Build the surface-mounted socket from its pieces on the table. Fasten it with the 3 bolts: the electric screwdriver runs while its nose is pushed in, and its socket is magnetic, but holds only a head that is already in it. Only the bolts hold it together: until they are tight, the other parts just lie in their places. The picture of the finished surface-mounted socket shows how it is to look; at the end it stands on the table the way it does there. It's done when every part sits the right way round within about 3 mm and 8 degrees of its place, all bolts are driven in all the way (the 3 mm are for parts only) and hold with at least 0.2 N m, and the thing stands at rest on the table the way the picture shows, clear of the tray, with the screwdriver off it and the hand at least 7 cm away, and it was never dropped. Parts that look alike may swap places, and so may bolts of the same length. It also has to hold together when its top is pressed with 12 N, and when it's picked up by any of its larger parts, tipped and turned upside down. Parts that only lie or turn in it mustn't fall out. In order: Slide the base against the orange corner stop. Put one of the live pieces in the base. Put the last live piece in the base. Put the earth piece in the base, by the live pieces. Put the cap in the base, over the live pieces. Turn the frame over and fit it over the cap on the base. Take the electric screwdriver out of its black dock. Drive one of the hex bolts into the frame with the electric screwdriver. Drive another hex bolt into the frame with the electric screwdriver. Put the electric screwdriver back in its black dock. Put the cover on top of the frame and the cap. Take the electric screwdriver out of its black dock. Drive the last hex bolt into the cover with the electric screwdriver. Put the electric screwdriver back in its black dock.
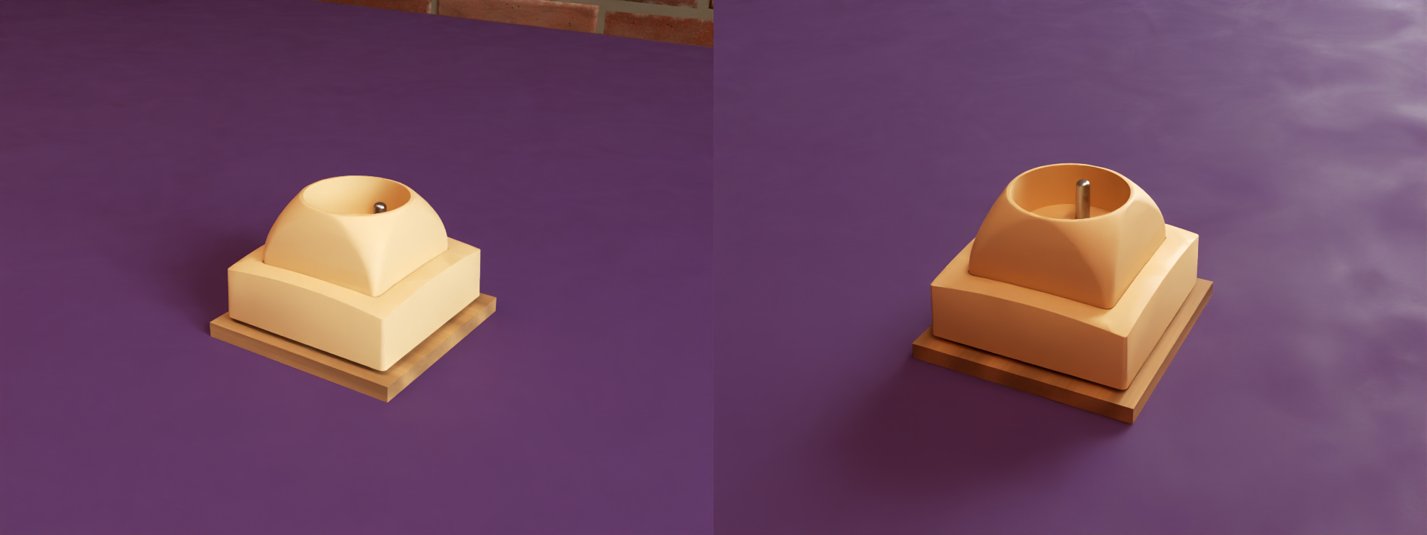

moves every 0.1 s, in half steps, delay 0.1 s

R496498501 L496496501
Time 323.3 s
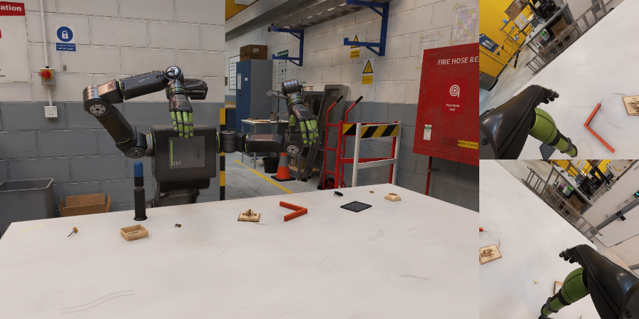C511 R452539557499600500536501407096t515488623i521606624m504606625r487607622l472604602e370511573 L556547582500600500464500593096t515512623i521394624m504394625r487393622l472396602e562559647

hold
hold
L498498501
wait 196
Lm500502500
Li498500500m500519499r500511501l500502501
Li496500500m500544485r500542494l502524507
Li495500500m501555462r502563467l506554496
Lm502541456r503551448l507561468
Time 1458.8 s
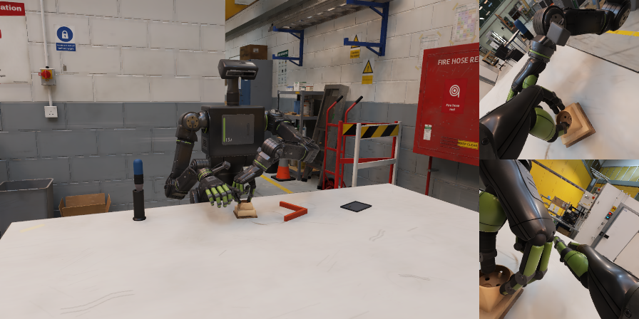C511 R488605551534586463527454416000t565596580i523581605m505584611r486579606l469568591e427614642 L505603572501600500598499520023t515472624i523433626m506434625r491460566l479461560e574565632

L503500503
Lm500500501
L503500501t500505501
hold
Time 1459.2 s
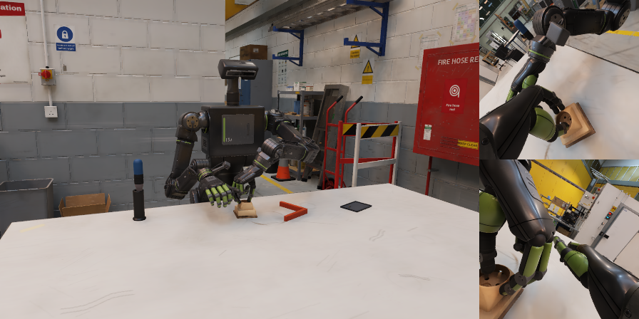C511 R488605551534586463527454416000t565596580i523581605m505584611r486579606l469568591e427614642 L505603572501600500598499520024t515472624i523433626m506434626r491460566l479461560e574565632

hold
hold
hold
Lt500503500
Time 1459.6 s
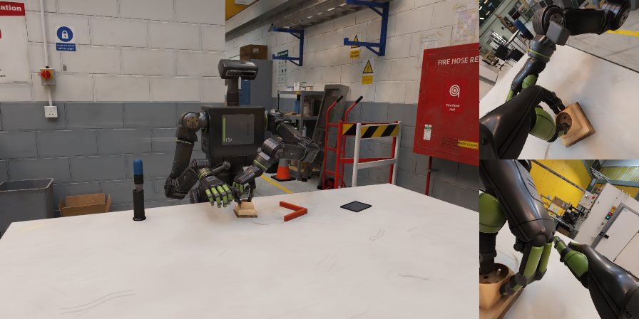C511 R488605551534586463527454416000t565596580i523581605m505584611r486579606l469568591e427614642 L505603572501600501598499520025t515474625i523433626m506434626r491460566l479461560e574565632

hold
L501500504
Lt500502500
hold
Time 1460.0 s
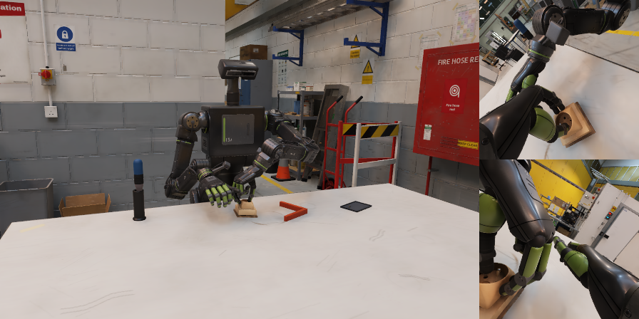C511 R488605551534586463527454416000t565596580i523581605m505584611r486579606l469568591e427614642 L505603572501600501598499520026t515474624i523433626m506434626r491460566l479461560e574565632

Lt500501500
L503500501
hold
hold
L501500502t500501501
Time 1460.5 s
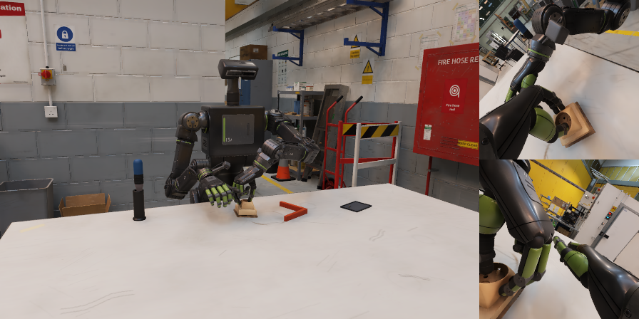C511 R488605551534586463527454416000t565596580i523581605m505584611r486579606l469568591e427614642 L505604572501600500598499520025t515474624i523433626m506434626r491460566l479461560e574565632

Lm500500499
Lt500501500
Lt500501500
L501500502
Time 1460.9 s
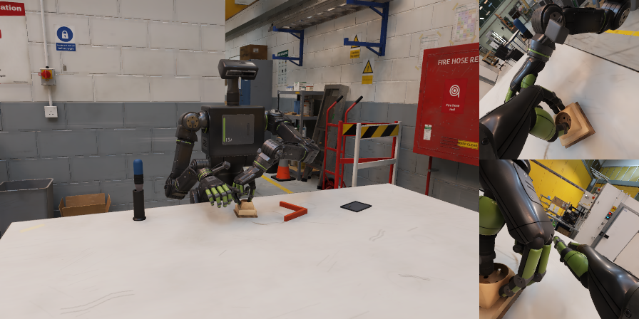C511 R488605551534586463527454416000t565596580i523581605m505584611r486579606l469568591e427614642 L505604572501600501598499520025t515473624i523433626m506433625r491460566l479461560e574565632

hold
L503500501t499501500
L503500503i501501499
Lt499501500
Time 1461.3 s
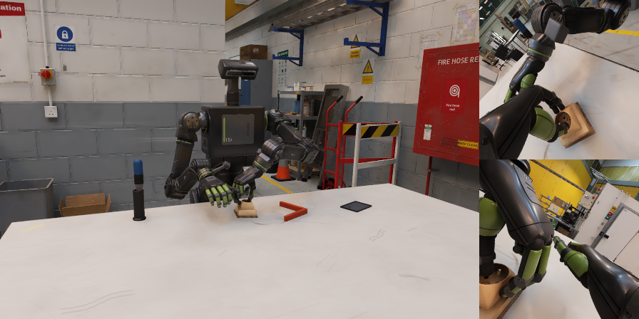C511 R488605551534586463527454416000t565596580i523581605m505584611r486579606l469568591e427614642 L505604572501600500598499520024t516473624i524433625m506433625r491460566l479461560e574566632

hold
L503500501i500501500m500501500
Li500499500m500500501
L501500502t500496500i499501500m500502500
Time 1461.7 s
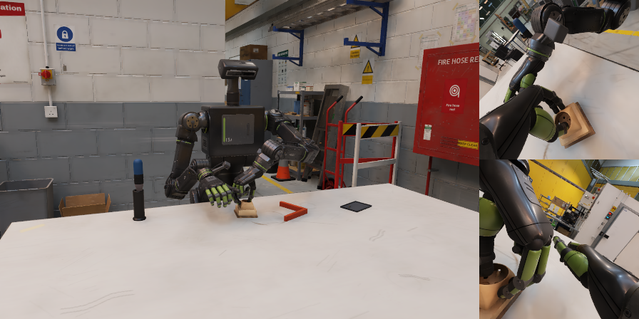C511 R488605551534586463527454416000t565596580i523581605m505584611r486579606l469568591e427614642 L505604572501600500598499520024t515472624i524433625m506433625r491460566l479461560e574566632

Lt500492498i499503499m500504498r500499498l500500498
L501500502t501490498i499504499m500505498r500500497
Lt500504500i500500501m500499500r500500501l500500501
Lm500498501l500500501
